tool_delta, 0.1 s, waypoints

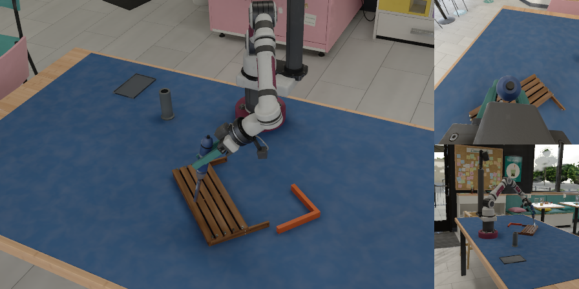R -100 946 1151, -74 66 14, 24 6 97, 30. Camera 1130, -3 61 79, 100 6 0

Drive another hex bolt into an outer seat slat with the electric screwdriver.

R489474494506495493471
